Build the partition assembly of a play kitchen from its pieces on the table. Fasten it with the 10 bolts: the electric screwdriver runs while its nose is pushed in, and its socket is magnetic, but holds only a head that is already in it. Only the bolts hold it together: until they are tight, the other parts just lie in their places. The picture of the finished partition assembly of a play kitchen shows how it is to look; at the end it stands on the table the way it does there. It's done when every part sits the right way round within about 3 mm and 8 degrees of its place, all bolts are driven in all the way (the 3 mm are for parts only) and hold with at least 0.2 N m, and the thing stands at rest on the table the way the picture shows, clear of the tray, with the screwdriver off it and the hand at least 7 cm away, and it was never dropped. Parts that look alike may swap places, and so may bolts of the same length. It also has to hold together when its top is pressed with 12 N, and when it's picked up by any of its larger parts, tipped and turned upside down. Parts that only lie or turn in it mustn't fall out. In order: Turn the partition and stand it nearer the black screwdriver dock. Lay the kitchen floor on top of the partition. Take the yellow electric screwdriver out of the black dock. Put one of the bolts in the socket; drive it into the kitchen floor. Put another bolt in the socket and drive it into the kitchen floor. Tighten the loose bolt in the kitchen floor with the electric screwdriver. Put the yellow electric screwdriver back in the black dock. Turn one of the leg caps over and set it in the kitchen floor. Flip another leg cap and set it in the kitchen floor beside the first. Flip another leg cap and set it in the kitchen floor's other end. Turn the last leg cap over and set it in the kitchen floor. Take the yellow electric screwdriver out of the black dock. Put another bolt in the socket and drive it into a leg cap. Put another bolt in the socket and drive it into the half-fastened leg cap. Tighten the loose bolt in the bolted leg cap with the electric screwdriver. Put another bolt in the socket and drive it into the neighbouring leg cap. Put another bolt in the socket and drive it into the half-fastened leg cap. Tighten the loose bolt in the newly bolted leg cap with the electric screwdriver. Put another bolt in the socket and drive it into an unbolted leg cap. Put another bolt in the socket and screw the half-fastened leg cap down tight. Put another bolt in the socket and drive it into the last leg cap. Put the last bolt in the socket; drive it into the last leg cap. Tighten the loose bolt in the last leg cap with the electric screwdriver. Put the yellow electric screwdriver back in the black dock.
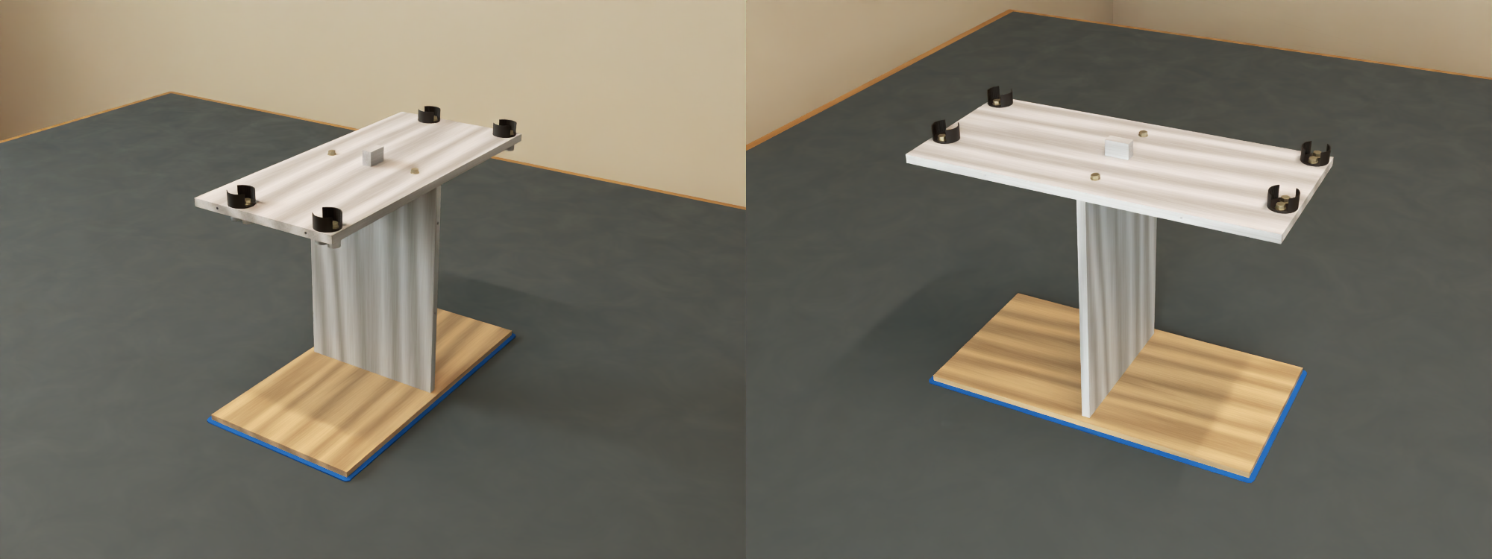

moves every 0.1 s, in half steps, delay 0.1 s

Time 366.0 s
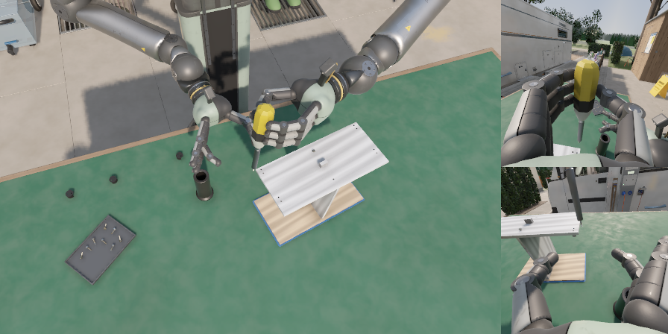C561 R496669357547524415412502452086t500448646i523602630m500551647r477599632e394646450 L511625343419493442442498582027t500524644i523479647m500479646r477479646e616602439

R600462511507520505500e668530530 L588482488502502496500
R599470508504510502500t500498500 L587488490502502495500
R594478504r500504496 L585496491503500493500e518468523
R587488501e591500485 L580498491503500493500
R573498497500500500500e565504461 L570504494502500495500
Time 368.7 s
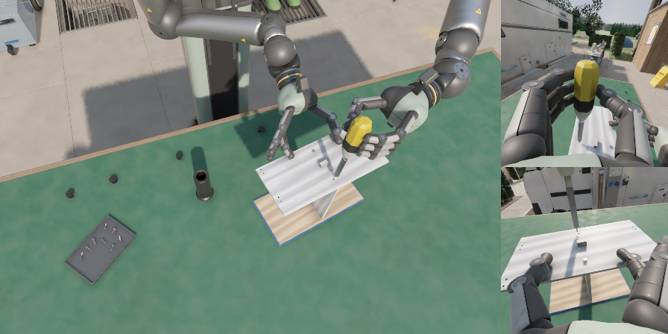C561 R537664357532531410406501467100t500440645i523602629m500557646r477599632e446654447 L550626338418501443443499582027t500523644i523479647m500479646r477479646e624591450

hold
Rr500504497
hold
hold
hold
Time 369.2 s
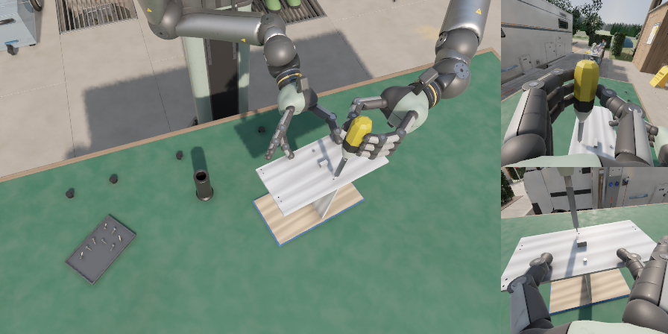C561 R537664357532531410406501467100t500440645i523602630m500557646r477602629e446654447 L550626338418501443443499582027t500523644i523479647m500479646r477479646e624591450

hold
hold
hold
hold
hold
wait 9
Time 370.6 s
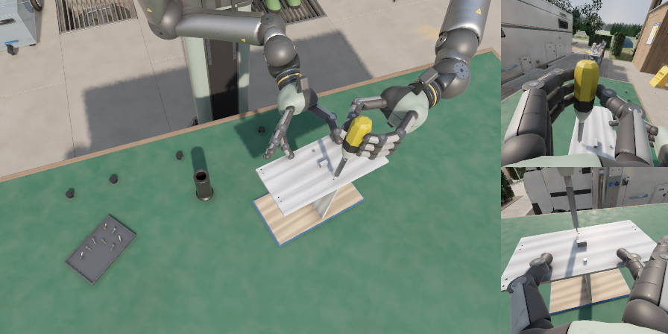C561 R537664357532531410406501467100t500440645i523602630m500557646r477603629e446654447 L550626338418501443443499582027t500523644i523479647m500479646r477479646e624591450

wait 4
R496498500 L495496502
R494500499e496502489 L493496501
R494504499 L492496499
R496504500 L494498499
R497502501 L497500501
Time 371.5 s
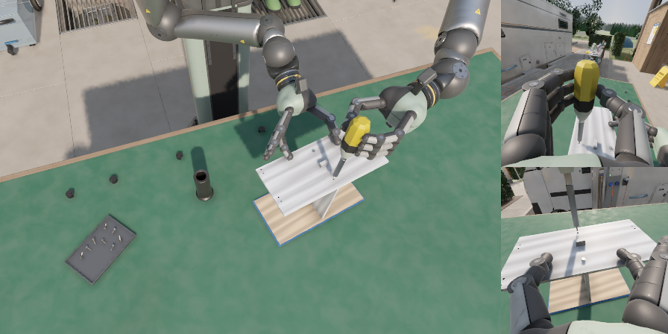C561 R537664357532531410406501467100t500440645i523602630m500557646r477603629e445655446 L549626338417501444444499583027t500523644i523479647m500479646r477479646e624592450

L499502502
L497502503
L495502502
L496502500
L497500501
